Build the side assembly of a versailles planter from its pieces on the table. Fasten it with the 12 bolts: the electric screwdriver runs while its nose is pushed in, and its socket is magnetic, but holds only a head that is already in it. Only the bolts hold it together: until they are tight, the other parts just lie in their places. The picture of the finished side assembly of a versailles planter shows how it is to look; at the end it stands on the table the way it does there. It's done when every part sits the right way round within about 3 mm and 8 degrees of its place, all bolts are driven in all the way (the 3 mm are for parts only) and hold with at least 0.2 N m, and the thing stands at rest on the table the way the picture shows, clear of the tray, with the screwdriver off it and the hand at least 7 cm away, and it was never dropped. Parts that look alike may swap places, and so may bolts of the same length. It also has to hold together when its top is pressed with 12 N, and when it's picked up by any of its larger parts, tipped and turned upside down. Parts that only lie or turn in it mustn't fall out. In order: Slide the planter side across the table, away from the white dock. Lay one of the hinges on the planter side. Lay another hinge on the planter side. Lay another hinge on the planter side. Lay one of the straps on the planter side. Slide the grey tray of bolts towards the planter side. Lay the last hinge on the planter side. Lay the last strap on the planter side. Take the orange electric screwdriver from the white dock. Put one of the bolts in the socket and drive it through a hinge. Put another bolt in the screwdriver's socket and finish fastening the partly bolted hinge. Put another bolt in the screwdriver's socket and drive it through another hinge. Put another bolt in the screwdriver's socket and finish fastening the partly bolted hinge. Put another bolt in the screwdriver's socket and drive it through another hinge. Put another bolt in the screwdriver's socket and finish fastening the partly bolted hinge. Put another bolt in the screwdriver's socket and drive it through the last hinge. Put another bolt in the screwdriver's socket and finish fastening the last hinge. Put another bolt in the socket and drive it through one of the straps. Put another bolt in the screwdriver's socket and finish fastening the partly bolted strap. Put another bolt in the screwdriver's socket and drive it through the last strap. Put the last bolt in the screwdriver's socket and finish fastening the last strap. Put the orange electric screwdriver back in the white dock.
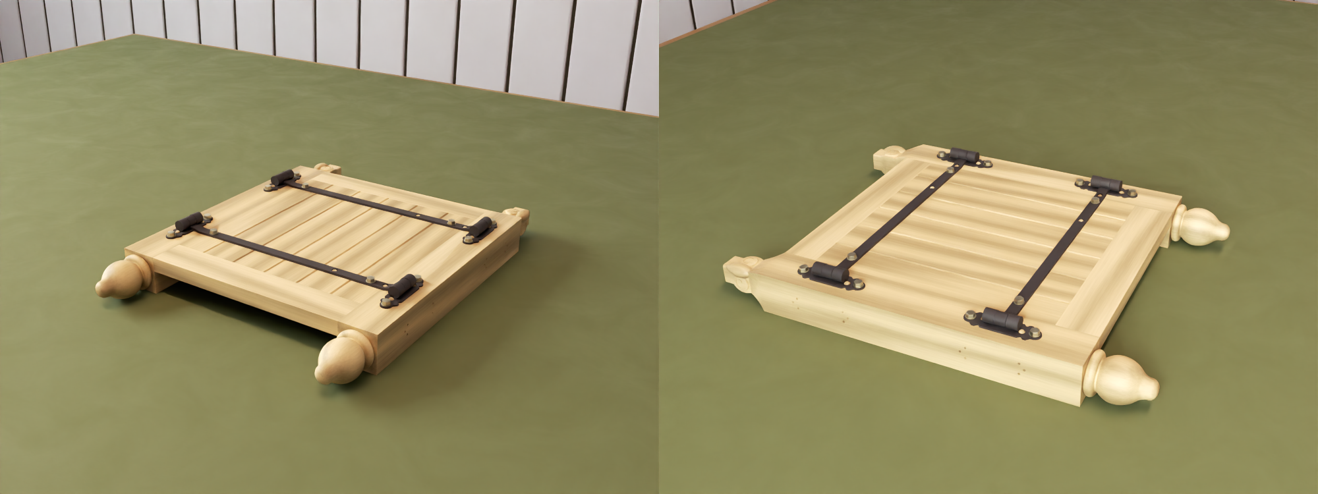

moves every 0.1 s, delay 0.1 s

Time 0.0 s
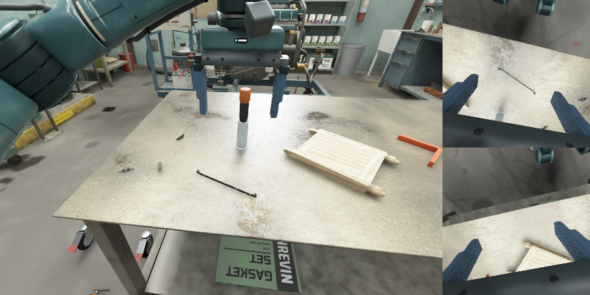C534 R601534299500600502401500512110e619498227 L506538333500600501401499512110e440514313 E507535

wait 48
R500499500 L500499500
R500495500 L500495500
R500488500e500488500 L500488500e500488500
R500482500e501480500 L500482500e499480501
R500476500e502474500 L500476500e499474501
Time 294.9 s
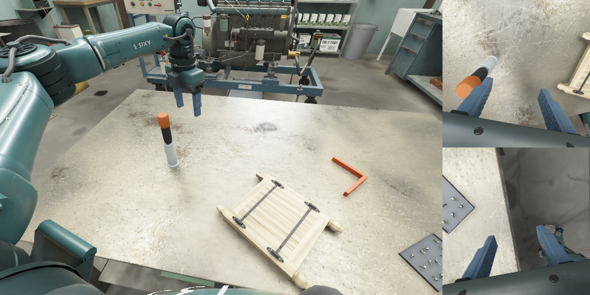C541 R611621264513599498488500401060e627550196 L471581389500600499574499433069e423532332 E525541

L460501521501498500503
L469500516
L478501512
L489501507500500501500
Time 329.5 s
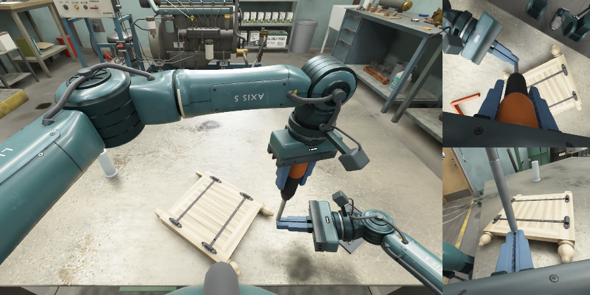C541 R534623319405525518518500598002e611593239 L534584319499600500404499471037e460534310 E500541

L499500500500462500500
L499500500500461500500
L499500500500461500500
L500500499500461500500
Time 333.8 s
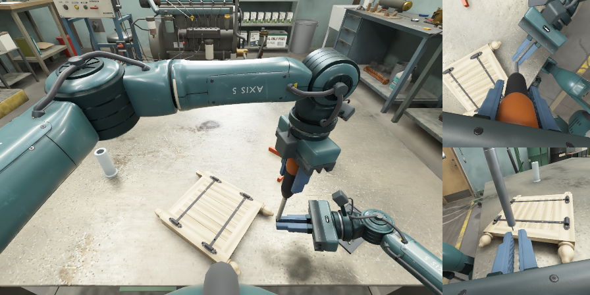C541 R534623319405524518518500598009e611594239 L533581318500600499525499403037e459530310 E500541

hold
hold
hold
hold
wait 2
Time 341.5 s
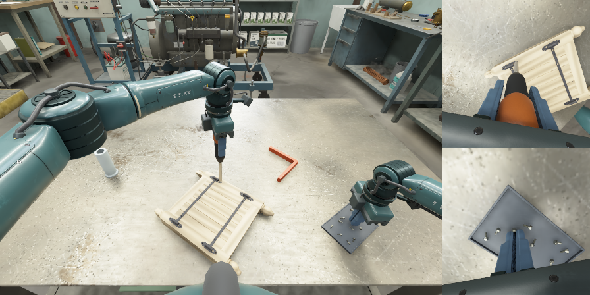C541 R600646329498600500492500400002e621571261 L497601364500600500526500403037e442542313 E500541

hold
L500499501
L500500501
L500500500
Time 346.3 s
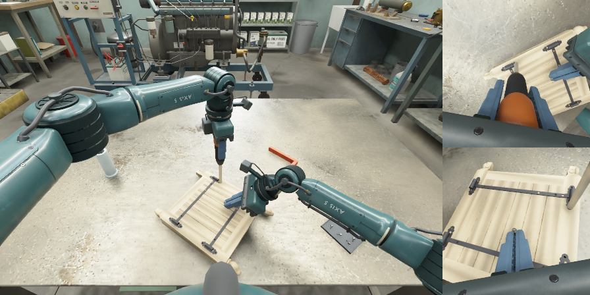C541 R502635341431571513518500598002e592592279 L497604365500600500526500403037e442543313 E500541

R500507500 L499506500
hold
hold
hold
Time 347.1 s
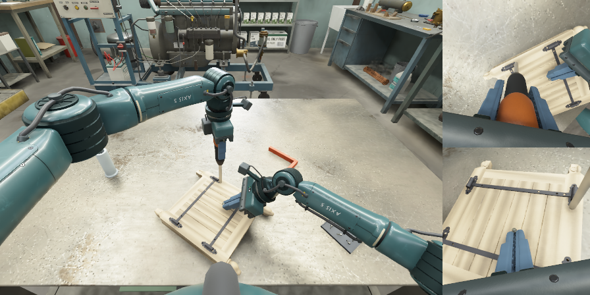C541 R502637341431571513518499598002e591592279 L497604365500600500526500403037e442543313 E500541

hold
hold
hold
hold
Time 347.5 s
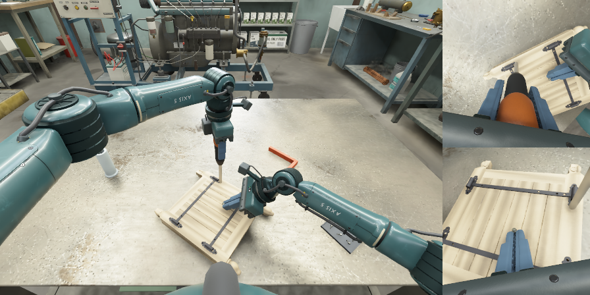C541 R502637341431571513518499598002e591592279 L497604365500600500526500403037e442543313 E500541

hold
L500506500500501500500
hold
hold
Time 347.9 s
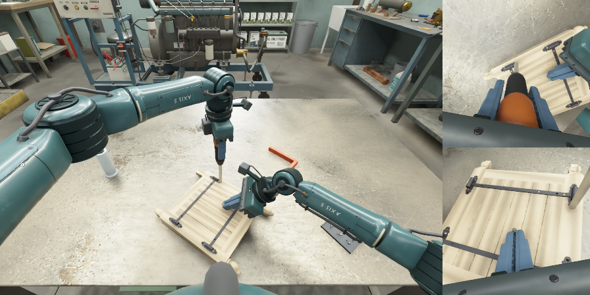C541 R502637341431571514518499598002e591592279 L497604365500600500526500403037e442543313 E500541

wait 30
L500503501
L500499500
L500496500
L500494500
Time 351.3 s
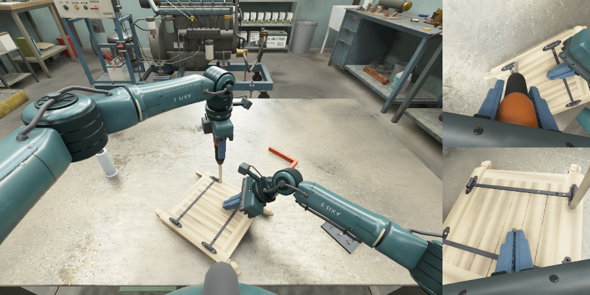C541 R502637341431571513518499598002e591592279 L497603365500600500526500403037e442543313 E500541

L500490501
L500484500
R503501499 L502483498
R508498496 L504484496
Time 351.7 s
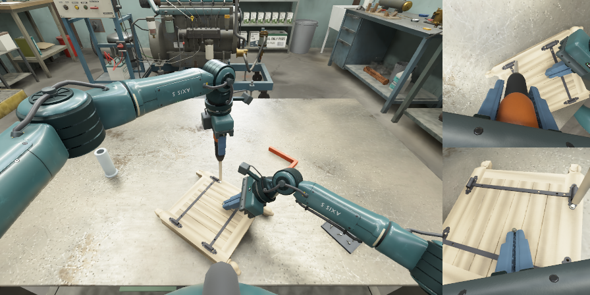C541 R502637341431571513518499598002e591592278 L497599364500600500525500403037e442541313 E500541

R515492491500500502500 L507480491
R522486486501500505500 L511473485
R528485482502500509500 L516468480
R533486480502499514500 L521469474
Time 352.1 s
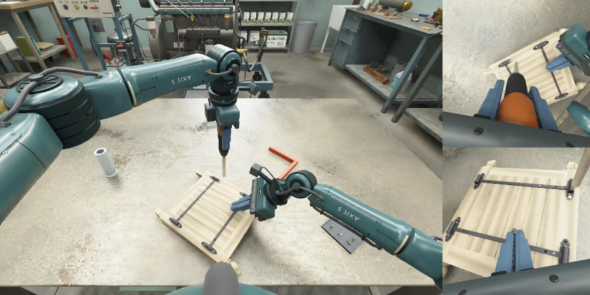C541 R509633336428568514519499598002e598591274 L501589360500600500526500403037e441537313 E500541

R536488478503499519500 L525477469
R536489478503500521500 L527488466
R535490478503500521500 L529495464499500500500
R533490480503500519500 L531500464
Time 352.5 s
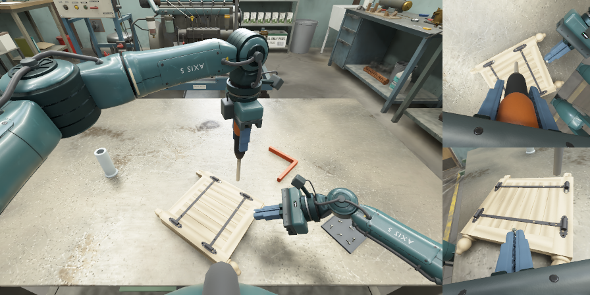C541 R524628327413546516518500598002e610589257 L511581346500600500525500403037e443531312 E500541

R528491483503500516500 L531502464
R520494488503500512500 L530502463
R512497493502500508500 L529502464
R505499497 L527501466
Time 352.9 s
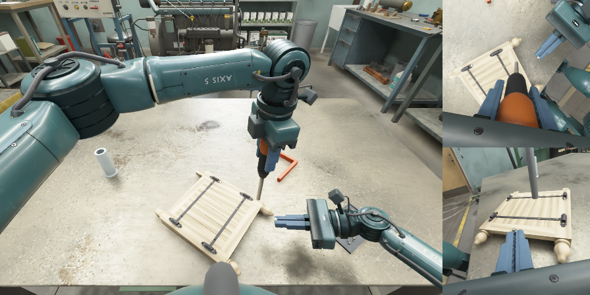C541 R534625321406528518519499598002e614589243 L523582333500600499525500403037e451531312 E500541

L523501471
R500500500 L516500480
L509500488
L504500495
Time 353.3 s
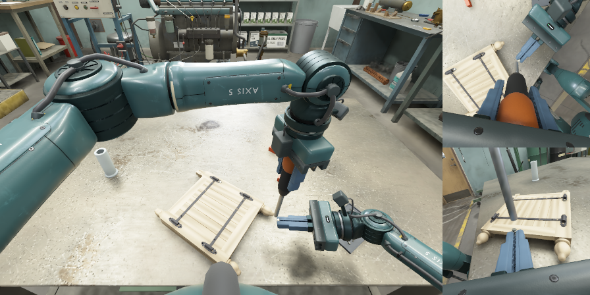C541 R535625320405524518519499598002e614590242 L533583320500600499525499403037e458531310 E500541

hold
hold
hold
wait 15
R500499500 L500500500500498500500
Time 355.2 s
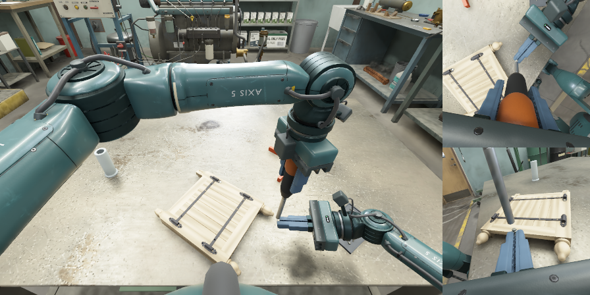C541 R535625320405525518518499598002e614590242 L533583319500600499525499403037e459531310 E500541

R499498500 L501501500500494500500
L501502500500492500500
R499499499 L501502500500491500500
L500502500500493500500
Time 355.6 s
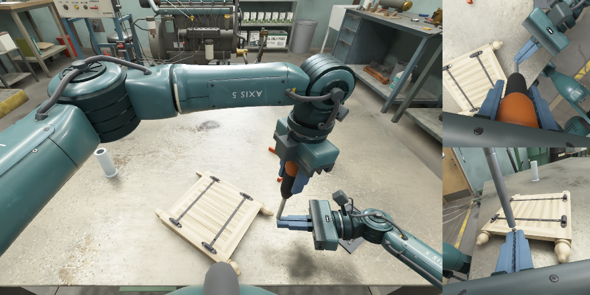C541 R535624320405525518518499598002e614590242 L534584319500600499534499406037e459531310 E500541

L500500500500496500500
hold
hold
hold
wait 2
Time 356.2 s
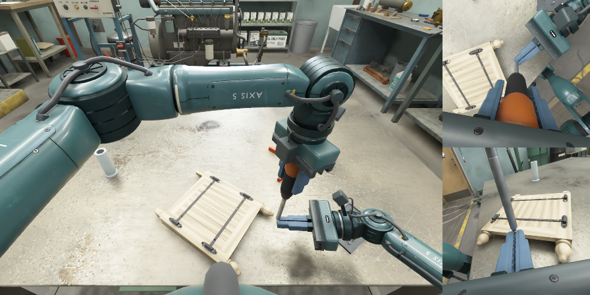C541 R535624320405525518518499598002e614590242 L534584319500600499539499408037e459532310 E500541

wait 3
R500498500
R499496500
R499496501
hold
L500501500500507500500
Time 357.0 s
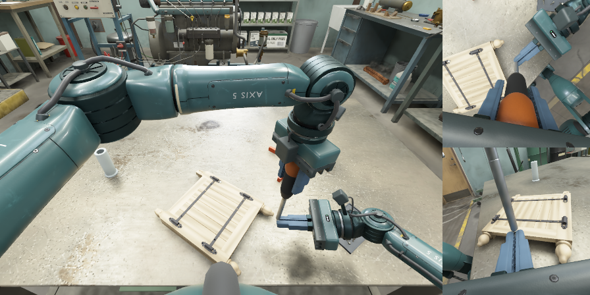C541 R535623320405525518518499598002e614589242 L534584319500600499539499408037e459532310 E500541

R500498500 L500501500500522500500
L500501500500534500500
L500501500500538500500
L500501500500539500500
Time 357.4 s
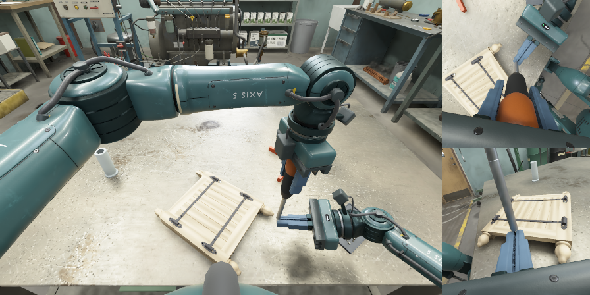C541 R535623320405525518519499598001e614589242 L534584319500600499511499401037e459532310 E500541

L500501500500539500500
R500498500 L500501501500538500500
L500501501500538500500
L500501501500538500500
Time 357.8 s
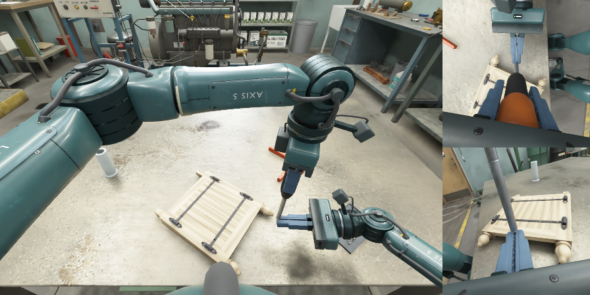C541 R535623320405525518519499598002e614589242 L534584320500600500456499410037e459533310 E500541

R500498500 L501501500500538500500
L501501500500539500500
L501501500500539499500
L501501500500531499500
